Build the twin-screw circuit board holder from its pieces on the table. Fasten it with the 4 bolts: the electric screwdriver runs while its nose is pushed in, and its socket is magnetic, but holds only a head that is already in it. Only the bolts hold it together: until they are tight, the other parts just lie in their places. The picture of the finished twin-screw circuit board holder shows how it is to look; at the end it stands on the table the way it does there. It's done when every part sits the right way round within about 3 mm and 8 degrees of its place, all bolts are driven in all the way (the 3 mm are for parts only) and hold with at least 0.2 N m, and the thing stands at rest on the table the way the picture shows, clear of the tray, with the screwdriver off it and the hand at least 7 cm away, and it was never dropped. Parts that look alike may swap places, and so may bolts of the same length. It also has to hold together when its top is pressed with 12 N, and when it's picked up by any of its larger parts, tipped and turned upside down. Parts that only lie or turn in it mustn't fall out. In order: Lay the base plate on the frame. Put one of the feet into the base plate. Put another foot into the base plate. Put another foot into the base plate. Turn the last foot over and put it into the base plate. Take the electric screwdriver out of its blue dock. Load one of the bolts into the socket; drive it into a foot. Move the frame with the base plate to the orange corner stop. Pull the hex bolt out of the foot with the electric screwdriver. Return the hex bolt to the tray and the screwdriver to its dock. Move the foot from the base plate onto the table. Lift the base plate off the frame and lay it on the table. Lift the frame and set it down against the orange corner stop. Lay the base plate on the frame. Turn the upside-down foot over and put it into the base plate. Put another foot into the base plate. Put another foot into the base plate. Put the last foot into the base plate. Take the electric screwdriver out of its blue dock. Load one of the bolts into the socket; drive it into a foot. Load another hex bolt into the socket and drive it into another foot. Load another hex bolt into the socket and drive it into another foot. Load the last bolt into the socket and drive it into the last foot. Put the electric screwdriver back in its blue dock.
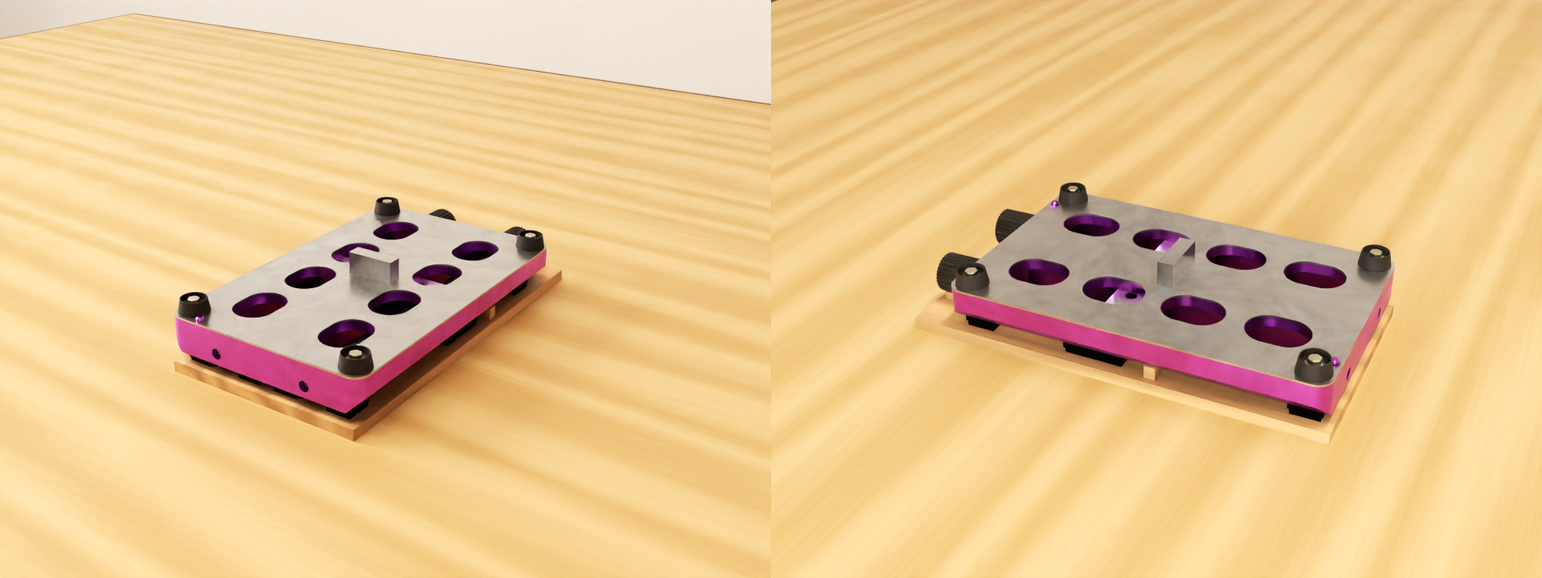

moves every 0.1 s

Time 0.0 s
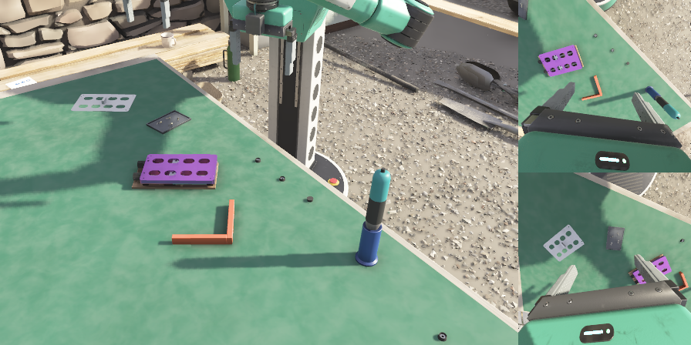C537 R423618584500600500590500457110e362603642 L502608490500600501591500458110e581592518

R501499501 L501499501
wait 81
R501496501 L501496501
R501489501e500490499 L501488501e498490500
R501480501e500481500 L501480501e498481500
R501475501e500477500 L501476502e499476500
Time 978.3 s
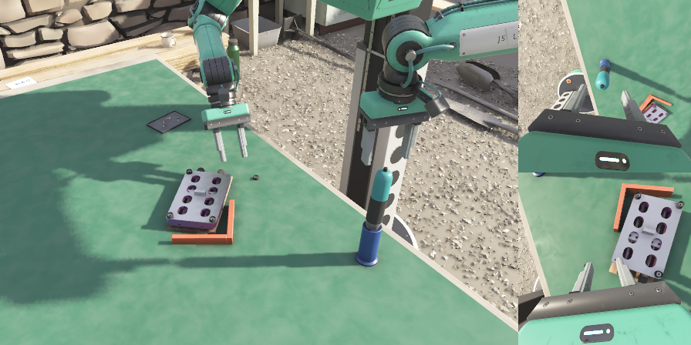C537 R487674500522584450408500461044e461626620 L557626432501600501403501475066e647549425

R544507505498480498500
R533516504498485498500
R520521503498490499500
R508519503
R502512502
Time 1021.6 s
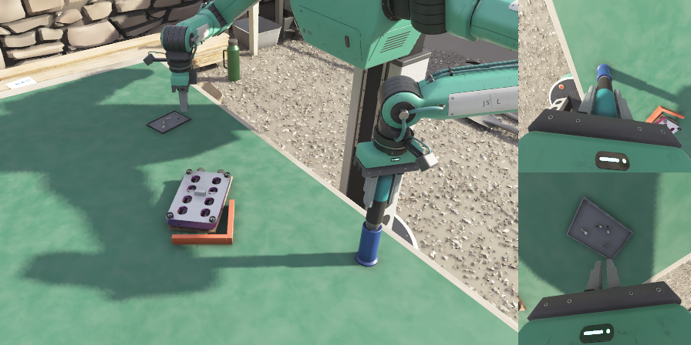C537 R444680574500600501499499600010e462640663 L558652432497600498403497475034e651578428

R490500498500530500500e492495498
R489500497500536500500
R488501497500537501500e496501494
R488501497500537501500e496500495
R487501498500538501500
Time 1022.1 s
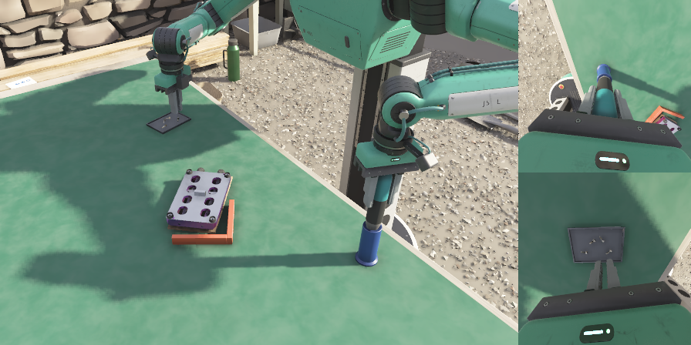C537 R437680572500600501558500581010e459640661 L558652432497600498403497475034e651578428

R488501497499538500500e498504493
R488501497499537500500e496502493
R486501497500537500500
R487502496500538500500
R488503495500536500500
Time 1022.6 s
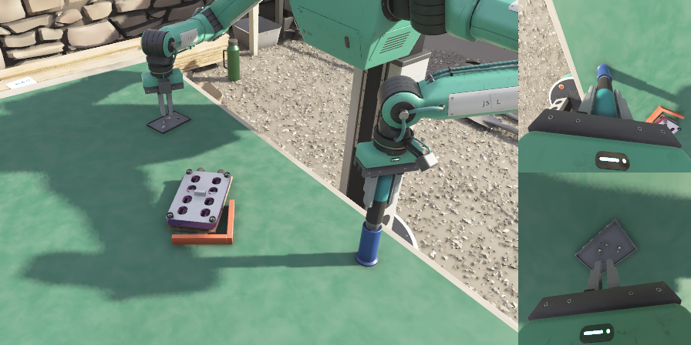C537 R430682570500600500597500525010e460644656 L558652432497600498403497475034e651578428

R489505496500533501500
R492508498500525501500
R495510500500514500500
R498509501500506500500
hold
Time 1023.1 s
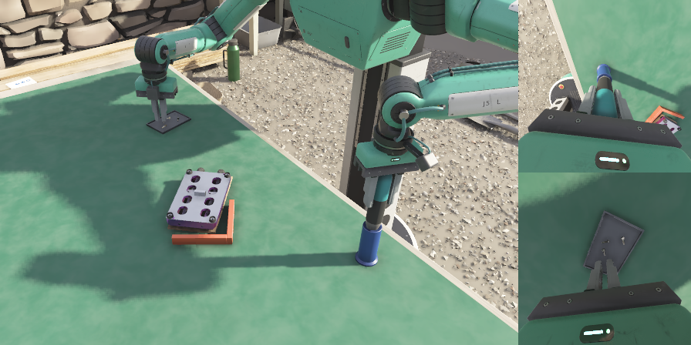C537 R426686569500600500599500487010e463649652 L558652432497600498403497475034e651578428

hold
hold
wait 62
R501500502
R502501504
R502502505
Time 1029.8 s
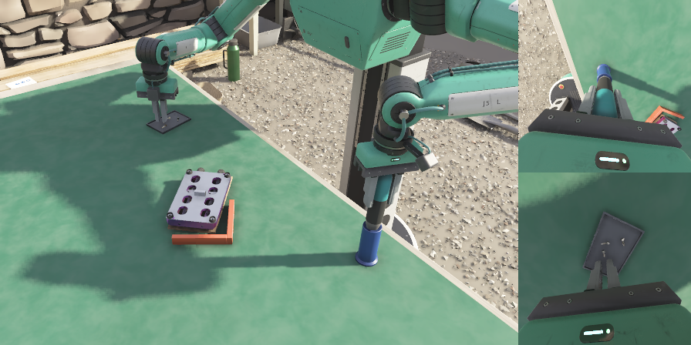C537 R426687569500600500599500487010e463649653 L558652432497600498403497475034e651578428

R501502505
R501503505
R502503505500499500500
R502504504
R501504502
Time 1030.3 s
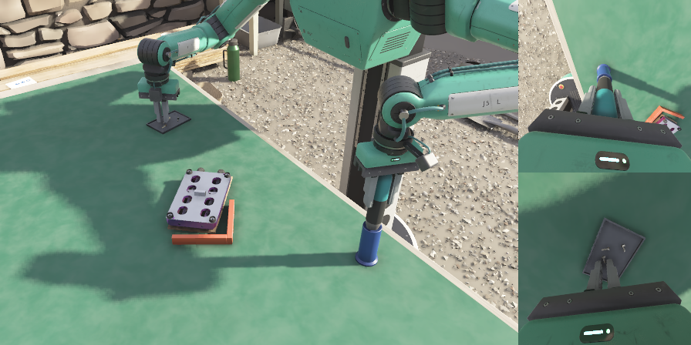C537 R427688571500600500599500488010e465649655 L558652432497600498403497475034e651578428

R501504501
R501504500
R501504501
R500504501
R501499501 L501499501500500500500
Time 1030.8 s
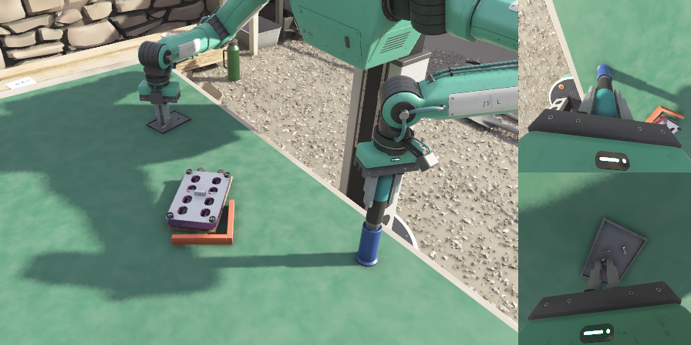C537 R427690571500600500599500488010e465649655 L558652432497600498403496475034e651578428

hold
hold
hold
R500499501
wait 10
R500500501500500500491
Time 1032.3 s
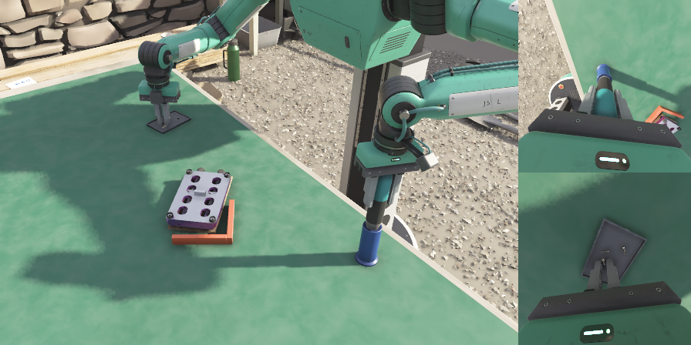C537 R427690571500600500599500488010e465649655 L558652432497600498403496475034e651578428

hold
hold
hold
hold
hold
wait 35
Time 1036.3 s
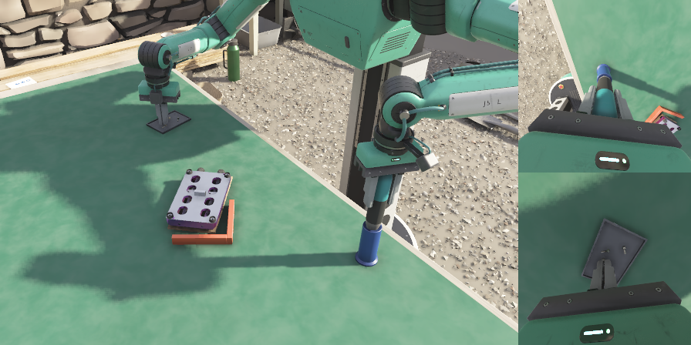C537 R427690571500600500599500488002e465649655 L558652432497600498403496475034e651578428

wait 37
R501495501 L500495501
R501485501 L500485501
R503474500498496500500 L500473501
R508466497495489499500 L501461501
R513468494492480497500 L501455502
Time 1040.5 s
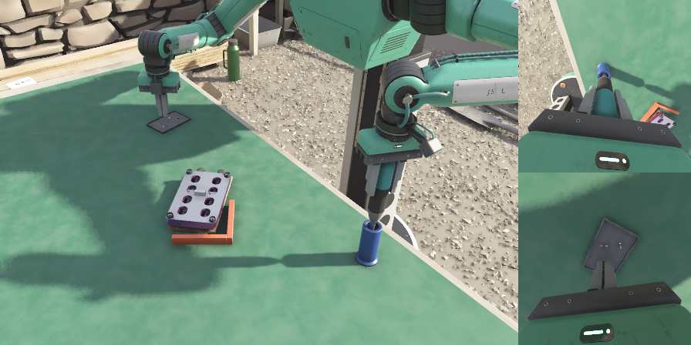C537 R429681571500600497600500495002e463647656 L558643432497600498403497475034e652577429

R517477489490471497500 L501454502
R519486487487467498500 L498457504500501499500
R520491487485466499500 L492460510500504499500
R519494489485466501500 L483469519500508499500
R518495489484466502500 L474484530500513499500
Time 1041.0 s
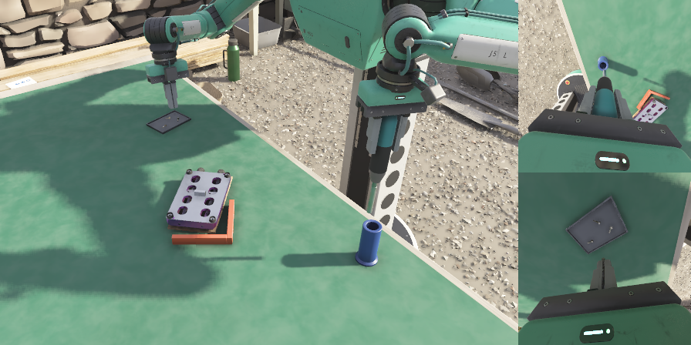C537 R438673564510597478586503551002e462642662 L555622436498600499402498481034e647578426

R518496489483467504500 L467495538500516499500
R517496490482467505500 L464499542500517500500e442507474
R517497490482468507500e509498511 L465499542500516500500
R518496491481469509500 L468498542500516500500e437505481
R519496491481470510500 L469498540500517500500
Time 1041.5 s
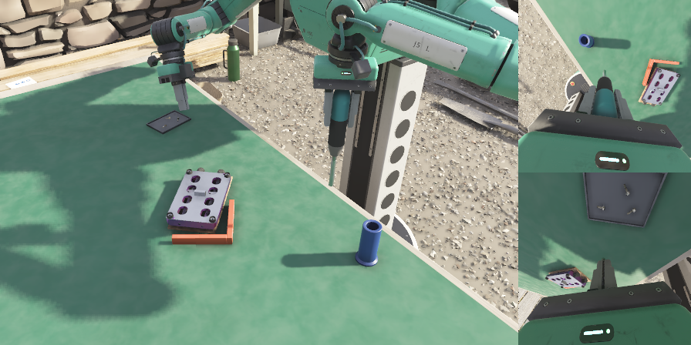C537 R447672558520588457541532585002e466640668 L537621456499600499401499510034e617582413

R517495491480470511500 L468496538500517500500
R516497490480471512500 L467497538500516499500
R515497490479472513500 L467496539500516499500e431500500
R514498490478473515500e512506505 L466496540500517500500
R513499490477475516500 L466497540501517500500e434500509
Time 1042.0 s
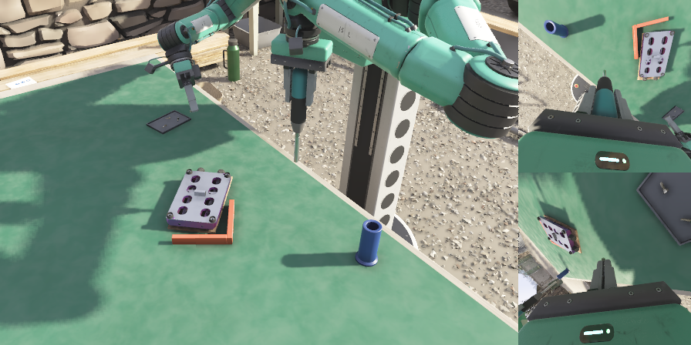C537 R455670553529574439485566574002e472639673 L519620476500600498409501540034e581583411

R514501490477476517500 L466498540501516500500
R512498490477477519500 L466495540500516500500e440488517
R513499489476478519500e515510498 L468497540500516500500e444482520
R514499488476479520500 L468498539500517500500
R514500486476481521500 L468500538501517500500
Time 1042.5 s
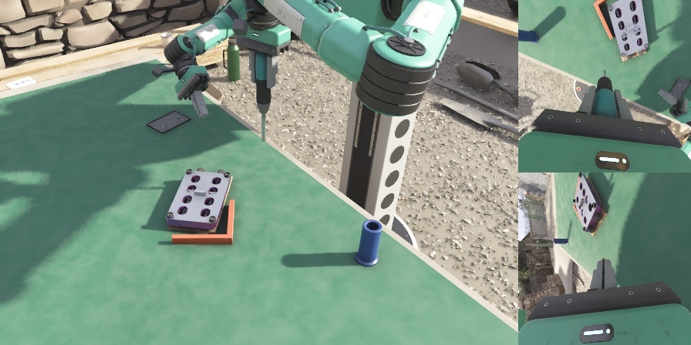C537 R462670547536555425439575526002e479646673 L500620497501600499425502566034e549579420

R513497484475482522500 L468498538501516501500e454497528
R514499484475484523500e521522487 L469499539501516501500
R513498484474486524500 L467497541500516500500
R512497483474487524500 L468498539500516500500
R513500481474488524500 L472504534501514500500
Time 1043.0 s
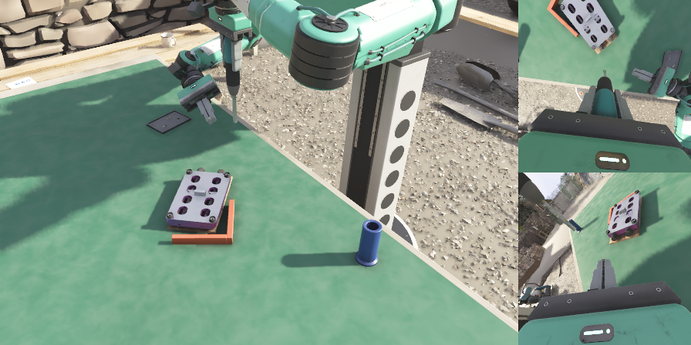C537 R468670538540533415413542476002e490656667 L482620518502600499448502585034e525577438

R513498478475491524500 L478507524501511501500
R515497475477493523500 L489511511501506501500
R515497476483495518500 L497510502
R513497480491497509500 L501505498
R509499487
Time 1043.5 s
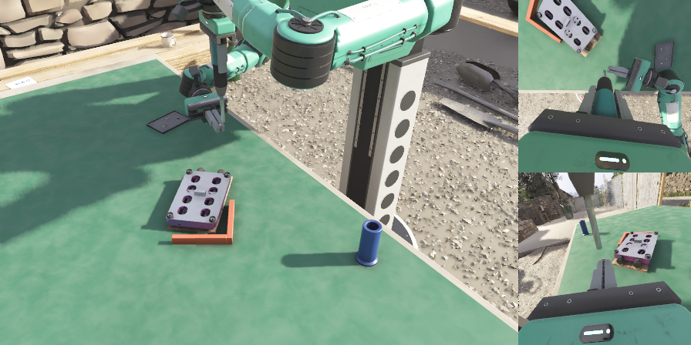C537 R475669526542517411410500457002e498666656 L476625525501600500457500590034e519580443

R504499494
R501499499
hold
hold
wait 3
R502499500500500501500
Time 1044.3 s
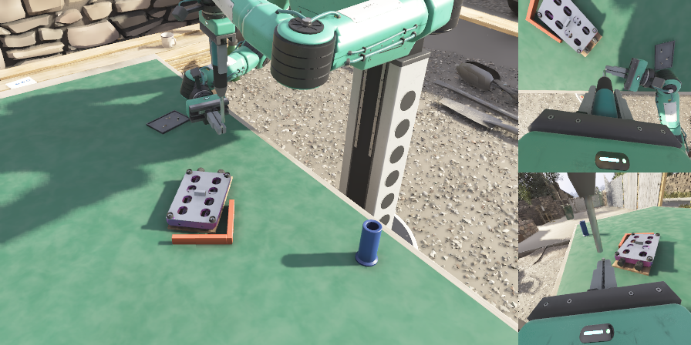C537 R476669525543516411410501457002e498666655 L476625525501600500457500590034e519580443

hold
hold
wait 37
R501498500
R501496500
R501494500
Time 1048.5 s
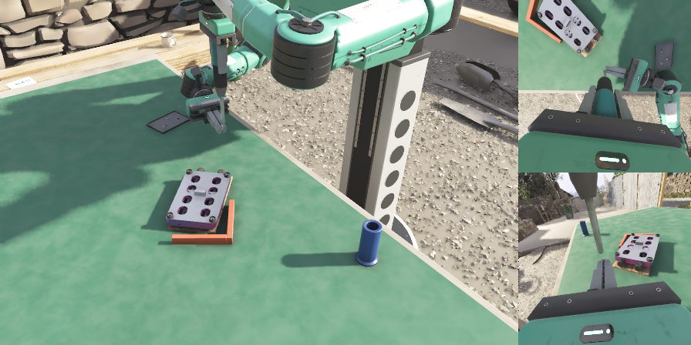C537 R476668525542517411410500457002e498666655 L476625525501600500457500590034e519580443

R501493500
R502492500
R502492499
R501493499
R501493500
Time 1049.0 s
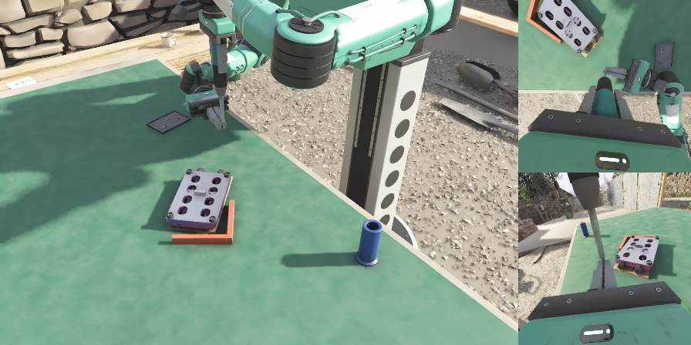C537 R476665525542517411410500457002e497666655 L476624524501600500457500590034e519580443

R501500500
hold
hold
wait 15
R502498499
R502497499
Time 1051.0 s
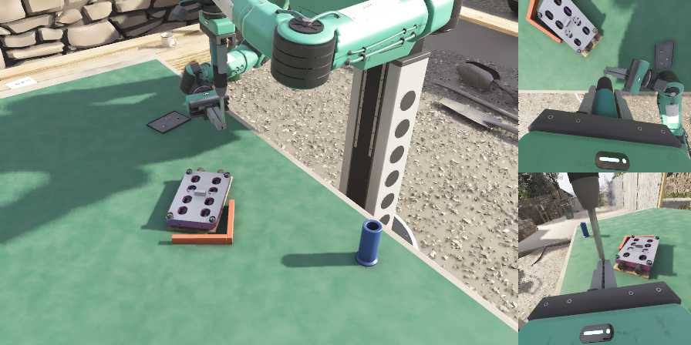C537 R476665525542517411410500457002e497666655 L476624524501600500457500590034e519580443

R503497499
hold
R502498499
R502498498499500500500
R502498498
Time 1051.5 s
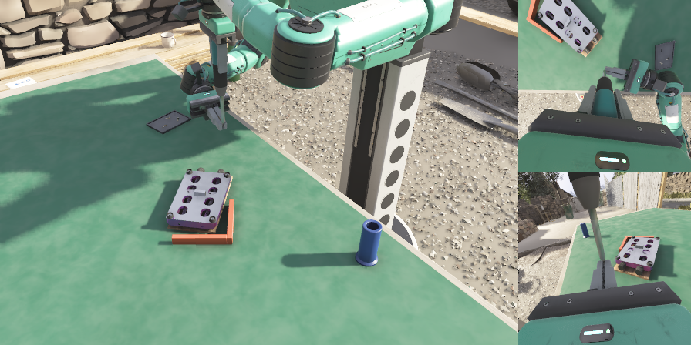C537 R476665524542517411410500457002e497666655 L476624524501600500457501590034e519580443

R502498498
R502498498
hold
R502498499
hold
R502498500
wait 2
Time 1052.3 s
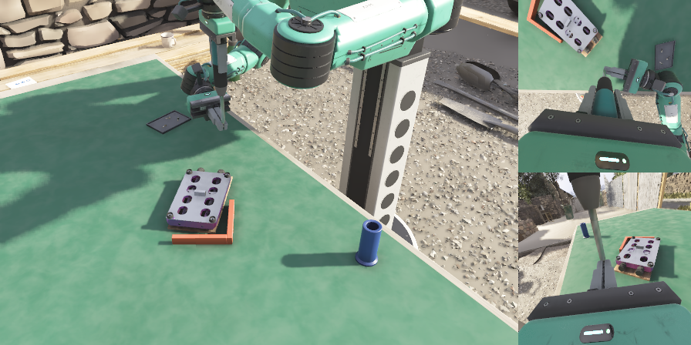C537 R477665524542517411410500457002e497666654 L476624524501600500457500590034e519580443

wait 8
R501499501
hold
R501498502
R500498502
hold
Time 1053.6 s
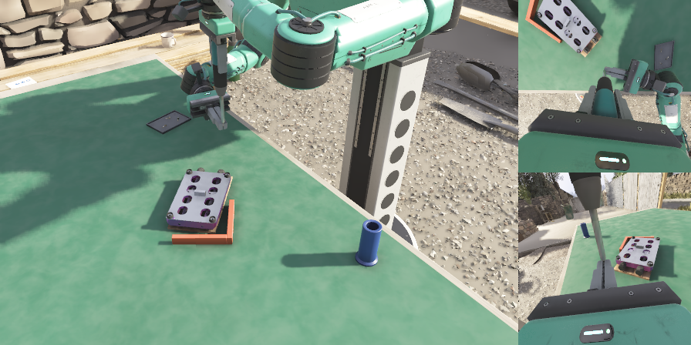C537 R476665525542517411410500457002e497666655 L476624525501600501457500590034e519580443

R500499501
R500499501
R500499502
hold
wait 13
R502498500
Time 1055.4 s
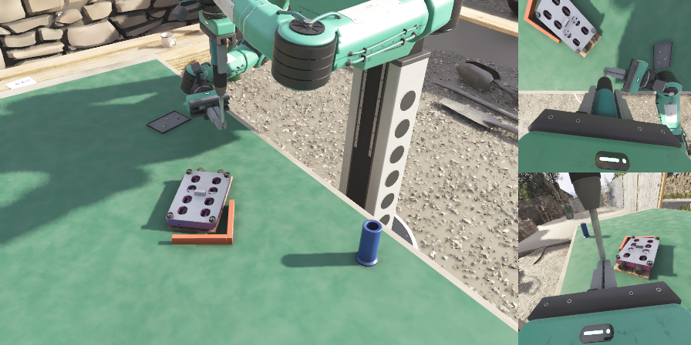C537 R476665525542517411410500457002e497666655 L476624525500600501457499590034e519580443

R503498499
hold
R502497500
R501495500
R501493500
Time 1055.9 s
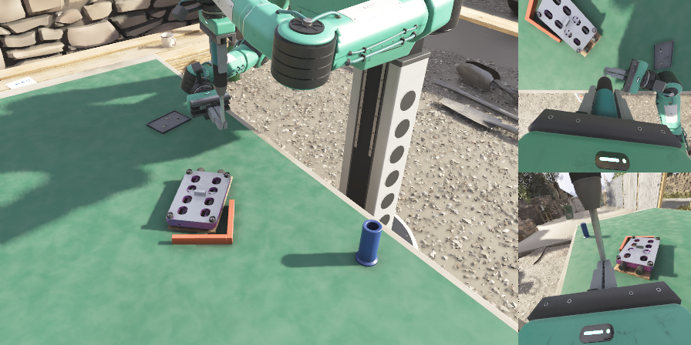C537 R477665525542517411410500457002e497666655 L476624525501600501457500590034e519580443

R501493500
hold
hold
hold
hold
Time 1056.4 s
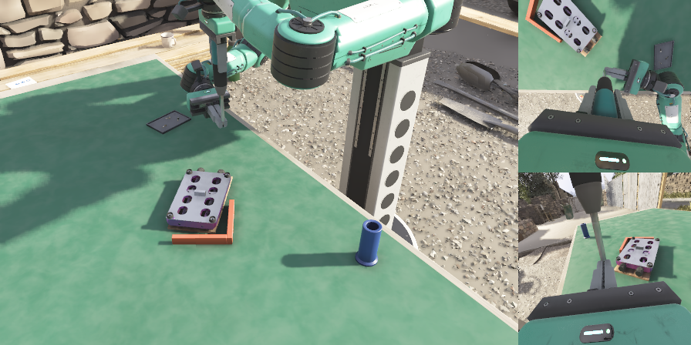C537 R476664525542517411410500457002e496665655 L476624525501600501457500590034e519580443

hold
hold
R502498500
R502501500
R501502500
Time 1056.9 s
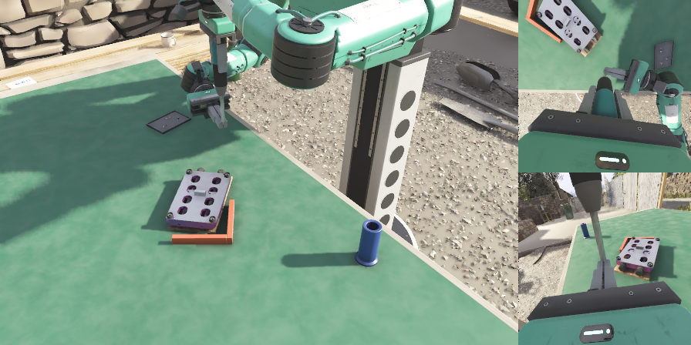C537 R477664525542517411410500457001e497666655 L476624525501600501457500590034e519580443

hold
hold
hold
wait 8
R502499500
R502501500
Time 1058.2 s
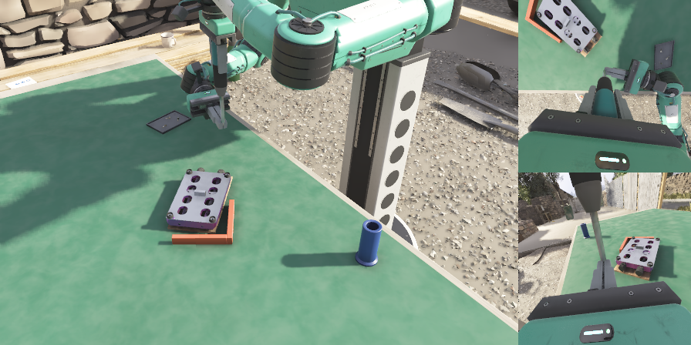C537 R477665525542516411410500457001e497666655 L476625525501600501457500590034e519580443

R502502500
hold
hold
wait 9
R501501500501500500514
R501501500501500500513
